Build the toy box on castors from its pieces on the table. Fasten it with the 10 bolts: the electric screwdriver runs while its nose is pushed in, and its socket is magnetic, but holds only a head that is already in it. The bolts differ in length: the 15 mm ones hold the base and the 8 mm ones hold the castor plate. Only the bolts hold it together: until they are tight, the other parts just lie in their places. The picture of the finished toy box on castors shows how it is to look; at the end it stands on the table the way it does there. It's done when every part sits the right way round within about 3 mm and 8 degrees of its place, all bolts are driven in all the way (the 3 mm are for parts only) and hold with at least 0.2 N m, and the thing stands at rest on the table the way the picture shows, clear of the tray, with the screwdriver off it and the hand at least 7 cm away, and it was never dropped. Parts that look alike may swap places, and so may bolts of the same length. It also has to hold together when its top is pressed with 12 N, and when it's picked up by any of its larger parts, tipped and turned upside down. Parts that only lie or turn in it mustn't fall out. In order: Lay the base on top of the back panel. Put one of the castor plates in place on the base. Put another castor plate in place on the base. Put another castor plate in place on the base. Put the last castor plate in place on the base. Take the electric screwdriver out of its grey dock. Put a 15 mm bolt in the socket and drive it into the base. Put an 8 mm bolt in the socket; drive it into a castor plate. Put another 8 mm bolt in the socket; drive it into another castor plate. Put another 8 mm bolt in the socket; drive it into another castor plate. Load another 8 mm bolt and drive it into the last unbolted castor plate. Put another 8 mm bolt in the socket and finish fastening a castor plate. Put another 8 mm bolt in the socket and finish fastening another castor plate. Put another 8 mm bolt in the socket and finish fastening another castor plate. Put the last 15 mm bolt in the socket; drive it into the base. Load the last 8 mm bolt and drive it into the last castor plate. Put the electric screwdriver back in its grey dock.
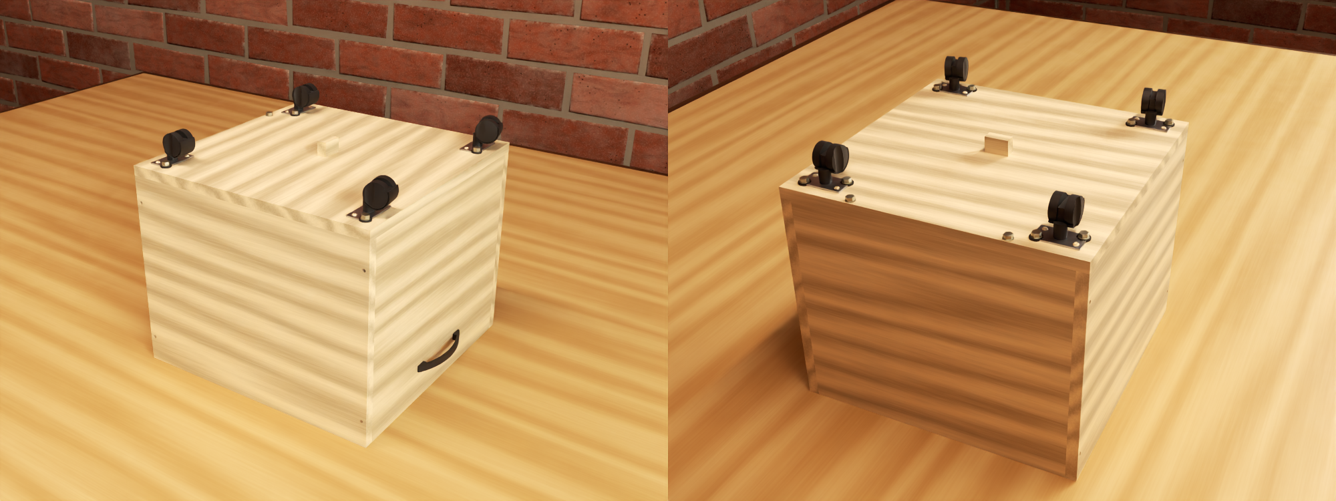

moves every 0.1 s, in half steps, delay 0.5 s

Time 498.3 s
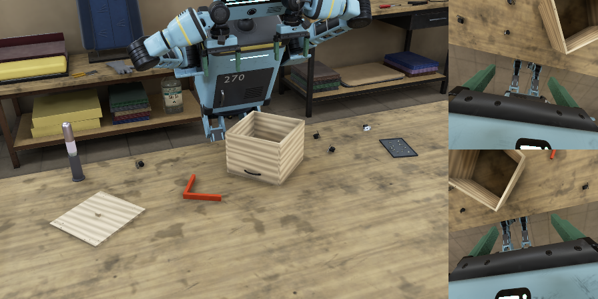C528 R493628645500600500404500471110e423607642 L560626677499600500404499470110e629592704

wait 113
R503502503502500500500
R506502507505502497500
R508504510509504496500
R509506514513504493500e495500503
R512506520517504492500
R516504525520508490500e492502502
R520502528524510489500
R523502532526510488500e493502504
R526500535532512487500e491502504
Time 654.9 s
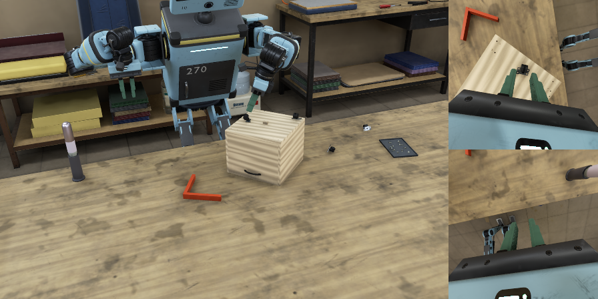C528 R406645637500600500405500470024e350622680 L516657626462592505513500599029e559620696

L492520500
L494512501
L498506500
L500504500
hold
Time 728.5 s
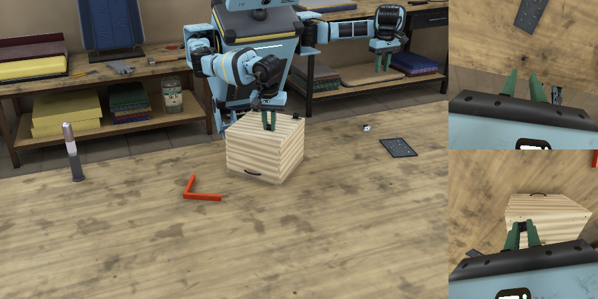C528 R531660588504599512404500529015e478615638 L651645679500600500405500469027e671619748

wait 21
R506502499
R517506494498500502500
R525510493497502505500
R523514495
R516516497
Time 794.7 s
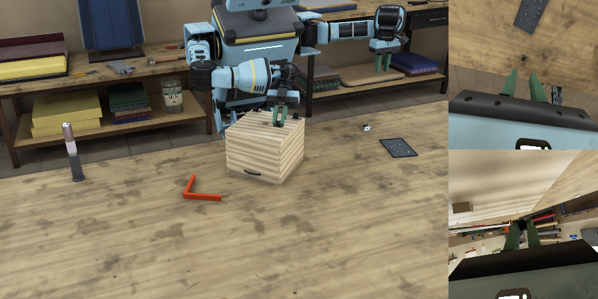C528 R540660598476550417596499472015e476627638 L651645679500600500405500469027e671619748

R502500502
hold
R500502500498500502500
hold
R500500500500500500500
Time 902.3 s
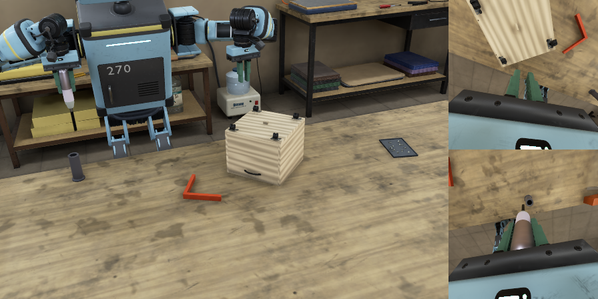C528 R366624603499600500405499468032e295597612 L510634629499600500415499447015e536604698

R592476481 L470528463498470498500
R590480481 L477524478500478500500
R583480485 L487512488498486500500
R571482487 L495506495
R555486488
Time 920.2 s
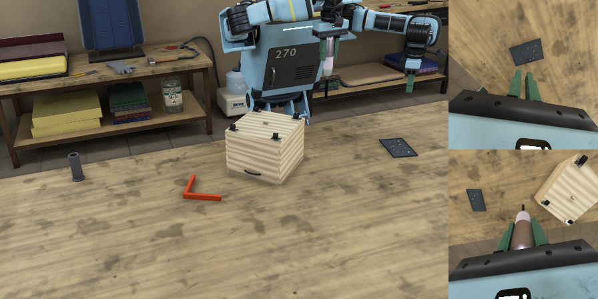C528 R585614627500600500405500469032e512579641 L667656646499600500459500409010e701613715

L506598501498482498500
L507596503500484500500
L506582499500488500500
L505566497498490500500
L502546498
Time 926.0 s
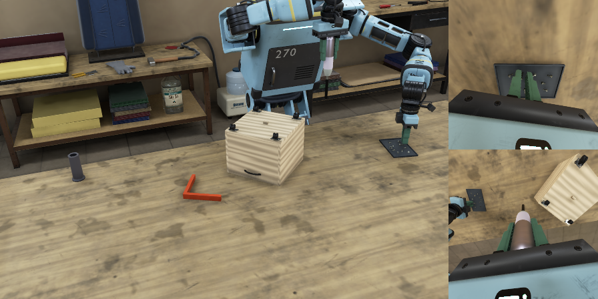C528 R585614627500600500405500469032e512579641 L670708646499600499486499401010e697633716

L500506500
L500504500
L498504500
L498504500
L500504500
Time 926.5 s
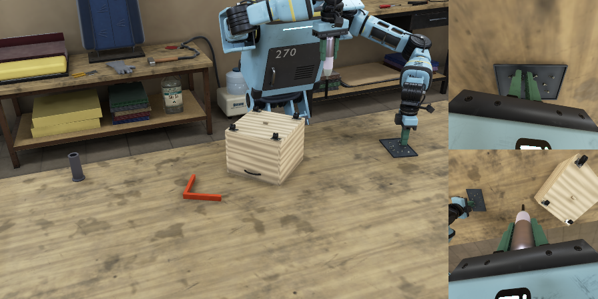C528 R585614627500600500405500469032e512579641 L670710646499600500486499401010e697634716

L500504500
L500504500
L500506500
L500500500
hold
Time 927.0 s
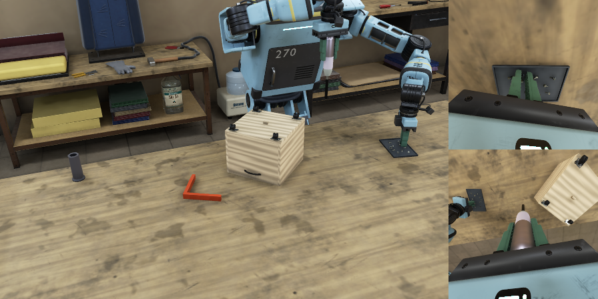C528 R585614627500600500405500469032e512579641 L670711646499600499486499401010e696635716

hold
hold
hold
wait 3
L500500500500500500497
hold
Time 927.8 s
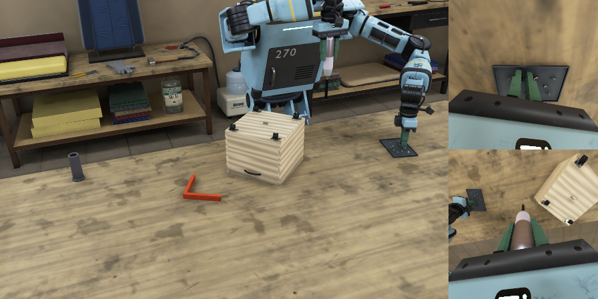C528 R585614627500600500405500469032e512579641 L670711646499600499486499401010e696635716

hold
hold
L498502500
L496500501
L494500501
L494500501
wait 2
L498500500500500500495
hold
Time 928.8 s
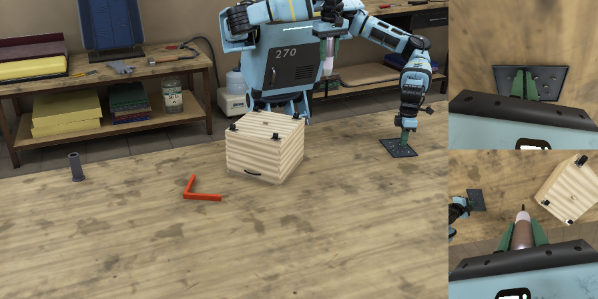C528 R585614627500600500405500469032e512579641 L670711646499600499486499401004e696635716

hold
hold
hold
hold
hold
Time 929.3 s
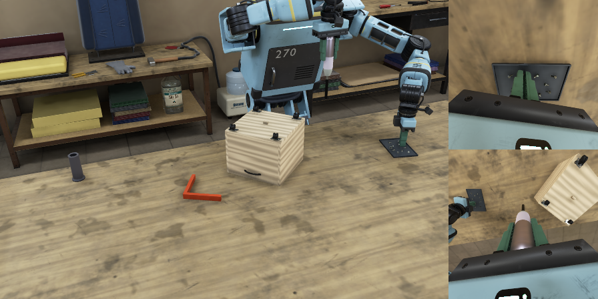C528 R585614627500600500405500469032e512579641 L669711646499600499486499401002e696635716

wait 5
L500494500
L498480500
L487464497499498504500
L461456490494492518500
L434454485488488531500
L415454483484484542500
L406452481483482546500e505506515
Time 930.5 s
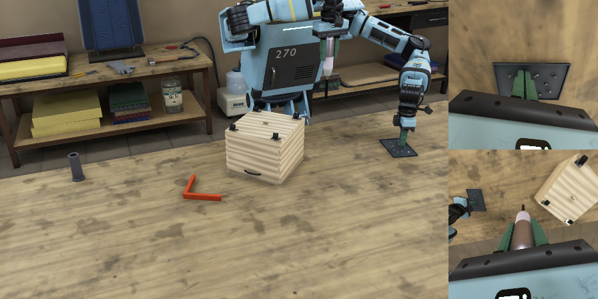C528 R585614627500600500405500469032e512579641 L669710646499600499486499401002e697634716

L401450478486482548500
L397448477488482550500
L397448479488484550500
L399446476488484550500
L405450475490486551500e485530499
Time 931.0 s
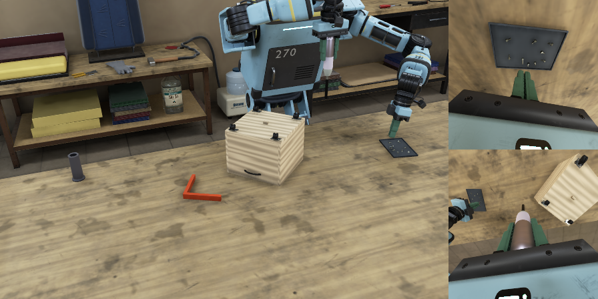C528 R585614627500600500405500469032e512579641 L651697643472595487500487401002e698634719

L406452473493488553500
L408452472493488553500
L407452475493488553500
L405448477494490550500
R502502502 L412448480496494548500
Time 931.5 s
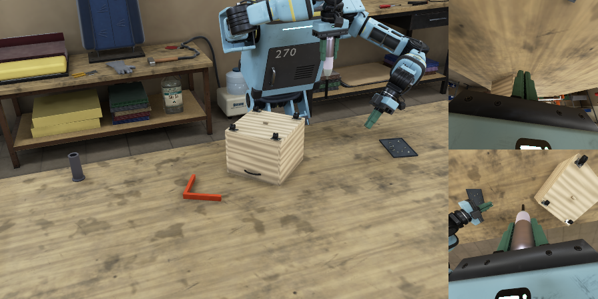C528 R585614627500600500405500469032e512579641 L623683636436571471523482404002e696641720

R505510505 L423452484495494544500
R508516507 L438462489496496538500
R507514505 L458472495497498525500
R504512501 L475482497499498516500e483514495
R502508500 L485488497500500510500
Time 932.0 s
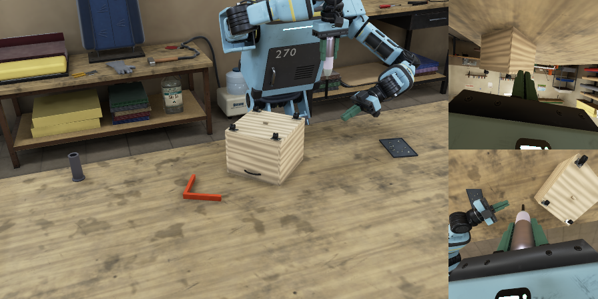C528 R586614627500600500405500469032e512579641 L598669629414533462538493408002e685654717

R500504500 L489494498
L494496499498500502500
R498500500
L498498500
hold
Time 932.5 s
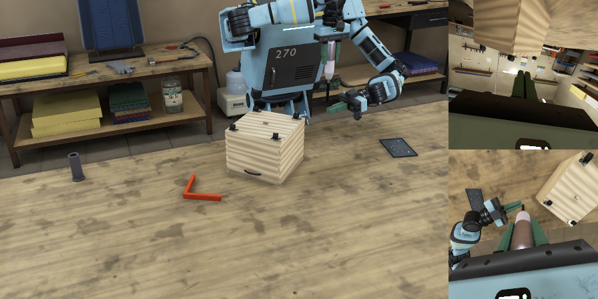C528 R587618628500600500405500469032e513581640 L588662627409512459541500409002e677662716

hold
L500500500
hold
hold
hold
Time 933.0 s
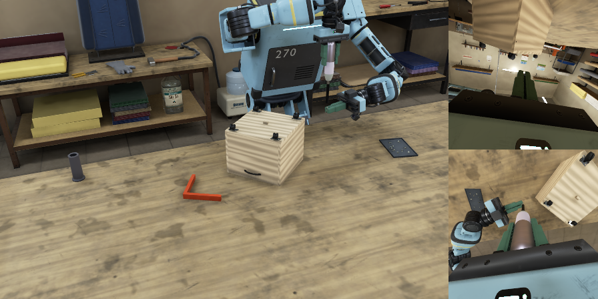C528 R587618628500600500405500469032e513582640 L587662627409511459541500409002e676662715

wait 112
R502500500
R502502502
R502506502
R502510500
R502512498
R502512500
R500510500
R498506500
R498504502
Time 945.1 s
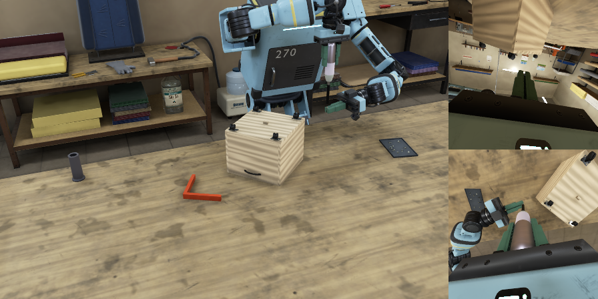C528 R587620628500600500405500469032e513583640 L587662627409511459541500409002e676662715

R500506502 L500498500
R502506502 L500498500500500502500
R502508502
R500510500
R500512500
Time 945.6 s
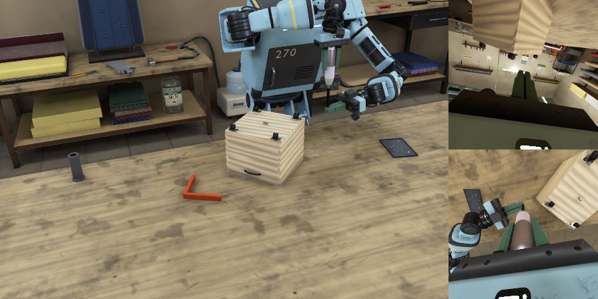C528 R587623628500600500405500469032e513584639 L587662627409511459541500409002e677662715

hold
hold
R500502500
R500498500 L500494500
R500496500
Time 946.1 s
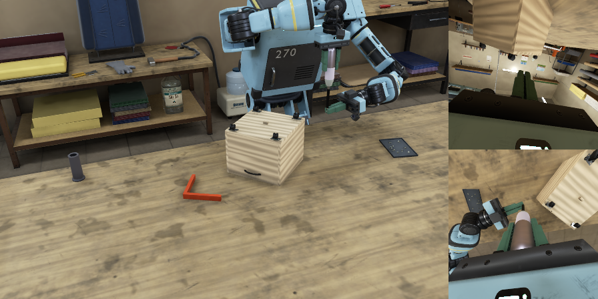C528 R587624628500600500405500469032e513585639 L587662627409511459541501409001e676662715

R500496500
hold
hold
hold
hold
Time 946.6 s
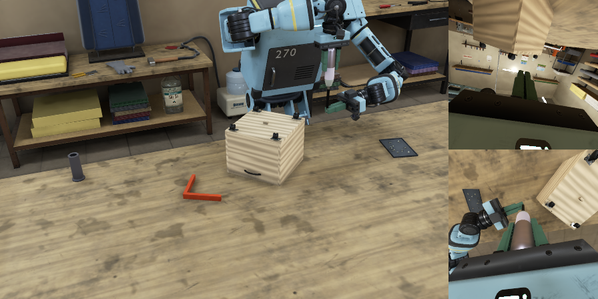C528 R587623628500600500405500469032e513584639 L587662627409511459541501409002e676662715

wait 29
L500500500500500500514
L500500500500500500511
hold
hold
R500490500 L505502503
